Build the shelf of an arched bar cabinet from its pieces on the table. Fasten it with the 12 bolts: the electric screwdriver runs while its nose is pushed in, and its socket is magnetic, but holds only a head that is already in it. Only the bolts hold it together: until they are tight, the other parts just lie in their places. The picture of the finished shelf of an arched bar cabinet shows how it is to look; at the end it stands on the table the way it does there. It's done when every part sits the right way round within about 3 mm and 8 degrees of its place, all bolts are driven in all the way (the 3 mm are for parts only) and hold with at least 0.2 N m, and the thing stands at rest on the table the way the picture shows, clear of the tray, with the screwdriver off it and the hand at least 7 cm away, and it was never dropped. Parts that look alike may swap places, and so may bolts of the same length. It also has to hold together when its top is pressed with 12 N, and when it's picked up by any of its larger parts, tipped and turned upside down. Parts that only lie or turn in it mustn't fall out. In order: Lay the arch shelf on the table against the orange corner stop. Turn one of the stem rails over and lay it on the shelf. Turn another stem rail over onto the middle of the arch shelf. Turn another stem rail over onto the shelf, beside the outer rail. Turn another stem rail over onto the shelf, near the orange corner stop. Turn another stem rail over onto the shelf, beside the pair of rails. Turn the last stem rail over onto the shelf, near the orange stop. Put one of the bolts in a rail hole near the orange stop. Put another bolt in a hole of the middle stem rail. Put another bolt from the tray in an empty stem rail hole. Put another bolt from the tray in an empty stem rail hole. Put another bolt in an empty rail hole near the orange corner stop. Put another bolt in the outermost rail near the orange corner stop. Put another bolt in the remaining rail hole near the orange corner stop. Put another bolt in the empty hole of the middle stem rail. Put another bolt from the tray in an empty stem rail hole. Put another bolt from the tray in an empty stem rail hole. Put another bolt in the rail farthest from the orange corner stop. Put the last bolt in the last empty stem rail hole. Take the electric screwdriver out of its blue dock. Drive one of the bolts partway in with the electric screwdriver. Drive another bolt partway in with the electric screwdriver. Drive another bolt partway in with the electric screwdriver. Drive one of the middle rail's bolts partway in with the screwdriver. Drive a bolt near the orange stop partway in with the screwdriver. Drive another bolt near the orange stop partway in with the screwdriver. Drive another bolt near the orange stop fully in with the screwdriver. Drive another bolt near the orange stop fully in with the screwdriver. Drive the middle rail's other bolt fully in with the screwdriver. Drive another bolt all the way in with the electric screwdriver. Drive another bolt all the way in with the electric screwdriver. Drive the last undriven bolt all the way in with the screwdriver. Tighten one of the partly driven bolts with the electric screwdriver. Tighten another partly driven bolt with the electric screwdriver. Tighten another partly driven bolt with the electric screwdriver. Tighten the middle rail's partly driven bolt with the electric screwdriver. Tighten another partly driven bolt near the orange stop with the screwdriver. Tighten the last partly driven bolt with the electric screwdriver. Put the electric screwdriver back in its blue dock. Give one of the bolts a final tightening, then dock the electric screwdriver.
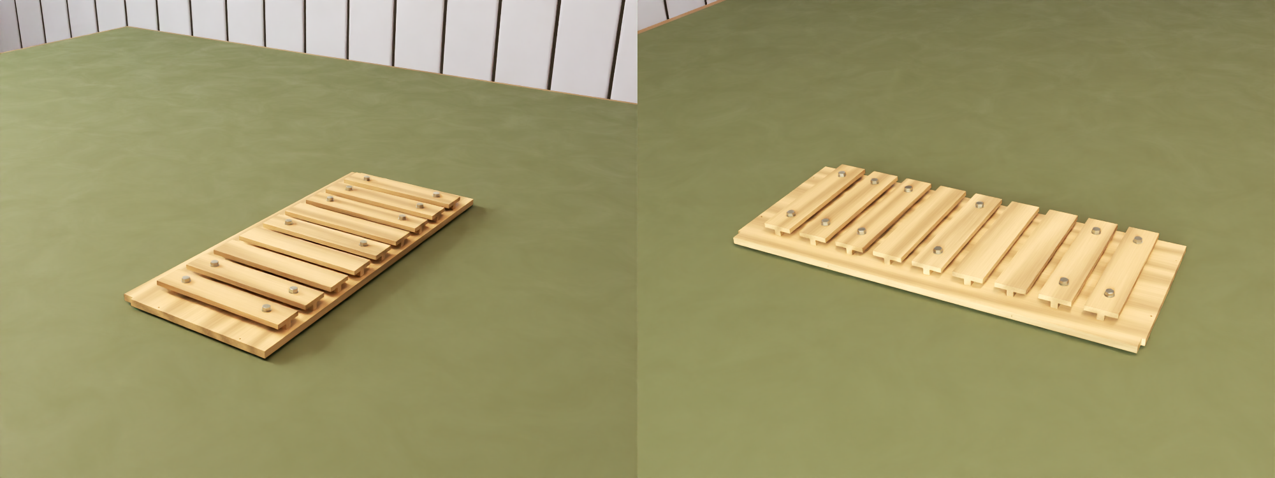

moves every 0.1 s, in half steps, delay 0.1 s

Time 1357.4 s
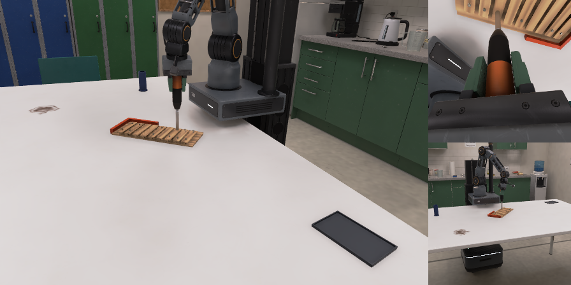C524 R469574529497599515402500479033e502470577

hold
hold
hold
hold
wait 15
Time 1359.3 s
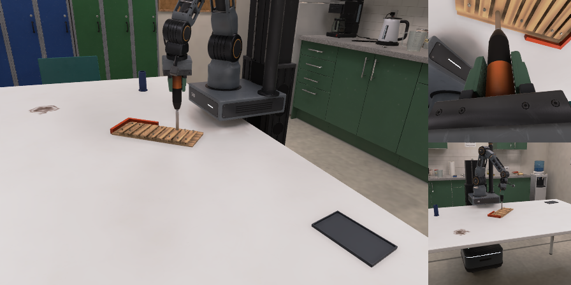C524 R469574529497599515402500479033e502470577

hold
hold
hold
hold
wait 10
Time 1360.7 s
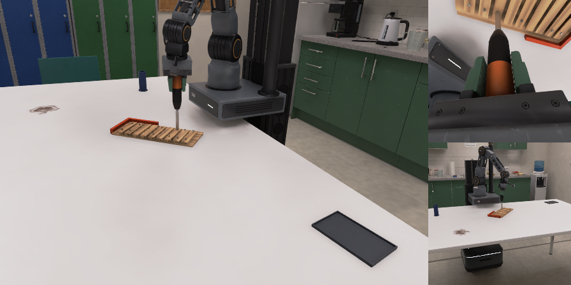C524 R469574529497599515402500479033e502470577

hold
hold
hold
hold
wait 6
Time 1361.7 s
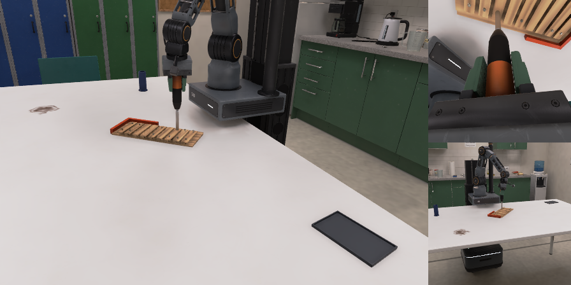C524 R469574529497599515402500479033e502470577

hold
hold
hold
hold
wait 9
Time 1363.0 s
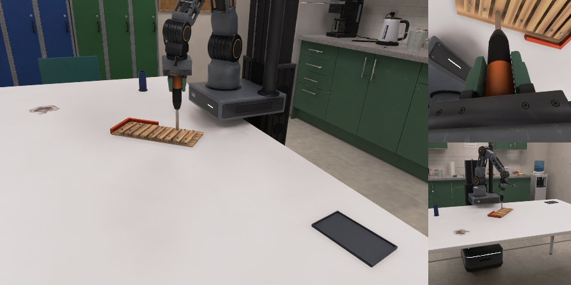C524 R469574529497599515402500480033e502470577

hold
hold
hold
hold
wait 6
